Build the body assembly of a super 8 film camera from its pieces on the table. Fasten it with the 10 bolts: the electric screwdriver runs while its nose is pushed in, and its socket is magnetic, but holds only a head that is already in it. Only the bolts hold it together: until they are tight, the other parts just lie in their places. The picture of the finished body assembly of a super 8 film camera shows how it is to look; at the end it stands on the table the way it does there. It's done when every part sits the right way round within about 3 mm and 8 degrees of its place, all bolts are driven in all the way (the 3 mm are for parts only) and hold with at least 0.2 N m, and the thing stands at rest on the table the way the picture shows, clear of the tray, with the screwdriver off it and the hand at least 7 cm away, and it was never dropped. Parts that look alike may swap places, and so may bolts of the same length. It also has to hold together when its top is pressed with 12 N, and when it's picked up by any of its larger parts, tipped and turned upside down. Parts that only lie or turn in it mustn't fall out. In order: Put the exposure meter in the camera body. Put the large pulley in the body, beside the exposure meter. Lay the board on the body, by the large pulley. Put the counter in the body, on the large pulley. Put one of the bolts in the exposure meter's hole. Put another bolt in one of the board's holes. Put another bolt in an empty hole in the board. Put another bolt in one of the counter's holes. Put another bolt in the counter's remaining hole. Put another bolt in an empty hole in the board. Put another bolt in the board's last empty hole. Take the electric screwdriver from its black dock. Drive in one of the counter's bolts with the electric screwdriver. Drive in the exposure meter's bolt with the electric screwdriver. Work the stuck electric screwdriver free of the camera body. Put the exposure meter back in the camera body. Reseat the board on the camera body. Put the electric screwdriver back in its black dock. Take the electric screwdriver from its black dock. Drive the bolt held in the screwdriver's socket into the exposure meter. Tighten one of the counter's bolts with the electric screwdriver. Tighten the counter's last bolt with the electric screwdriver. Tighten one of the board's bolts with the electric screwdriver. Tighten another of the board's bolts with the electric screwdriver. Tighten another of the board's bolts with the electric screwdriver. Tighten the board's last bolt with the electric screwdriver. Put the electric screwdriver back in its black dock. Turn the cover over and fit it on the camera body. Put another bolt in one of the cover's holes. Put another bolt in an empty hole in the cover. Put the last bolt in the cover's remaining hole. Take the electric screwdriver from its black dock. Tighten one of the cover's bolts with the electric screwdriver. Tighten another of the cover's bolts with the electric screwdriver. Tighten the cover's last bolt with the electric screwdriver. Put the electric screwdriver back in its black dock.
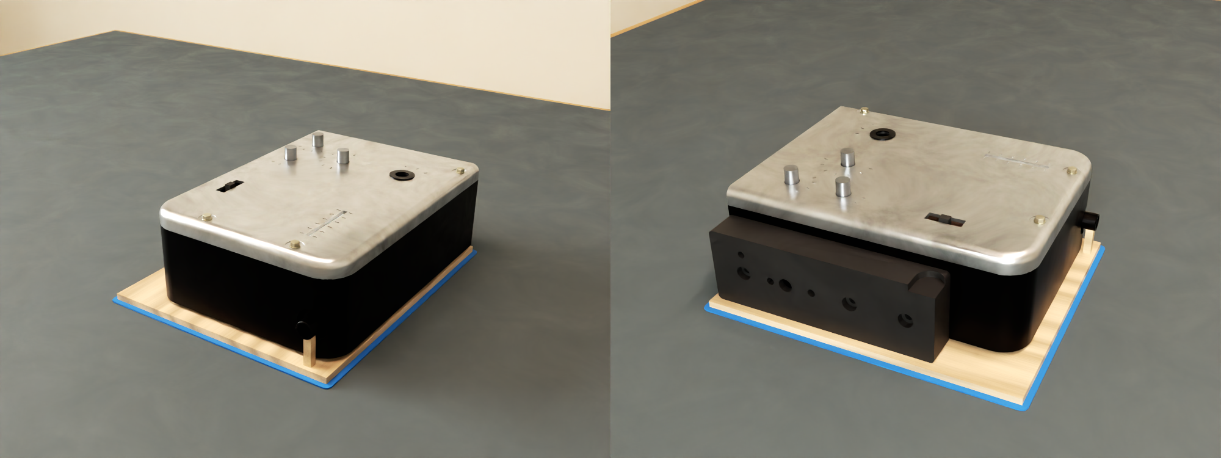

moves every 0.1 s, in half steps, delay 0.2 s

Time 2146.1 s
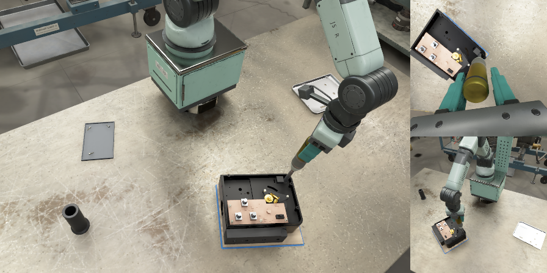C553 R573649353492599511556496582042e541546403

hold
hold
hold
hold
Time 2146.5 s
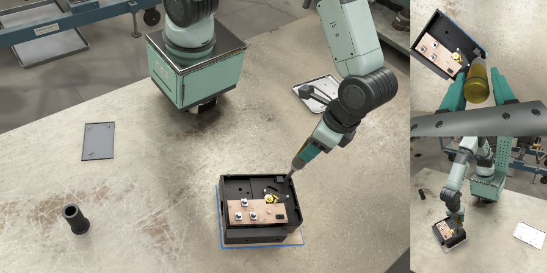C553 R573649353492599511556496582042e541546403

hold
hold
R500502500500508500500
R500504500500520500500
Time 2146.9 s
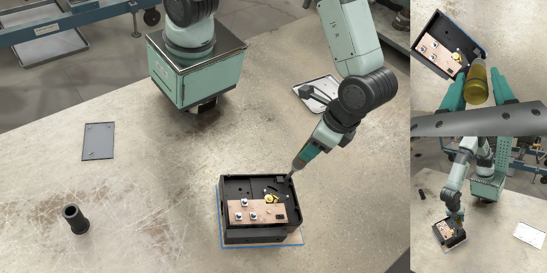C553 R573649353492599511556496582042e541546403

R500508500498528501500
R500508500497532499500
R498508501498532501500
R498508501498530501500
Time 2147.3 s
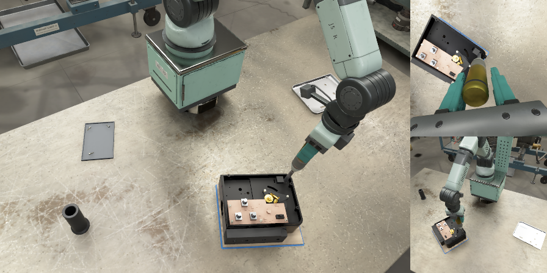C553 R573650352494599511570496571042e542546403

R500510500498530501500
R500508500498530501500e511502507
R498508501498530501500
R500508500498530501500
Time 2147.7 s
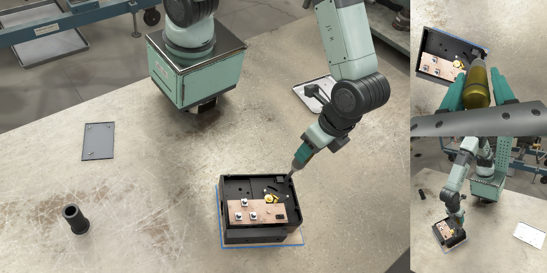C553 R573652352495599511583498555042e543546404

R500508500498530501500
R498508501496530500500
R498510501496528500500
R500508500498530501500
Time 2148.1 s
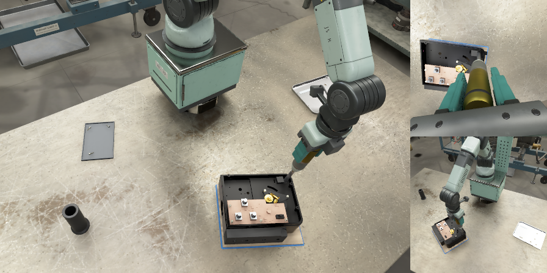C553 R573653352497599511594499535042e545547405

R499506498498522501500
hold
hold
hold
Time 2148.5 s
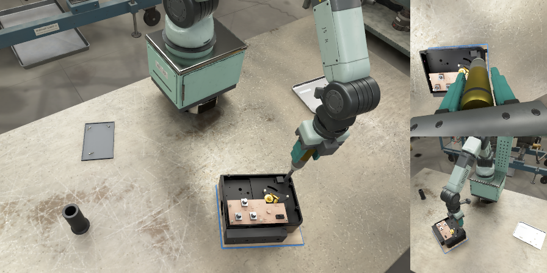C553 R573655352498600509598500517042e546547406

hold
hold
hold
hold
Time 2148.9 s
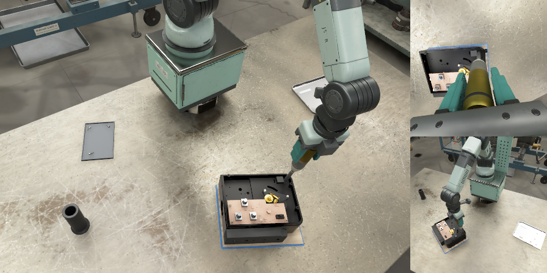C553 R573655352498600509598500518042e546547406

hold
hold
hold
hold
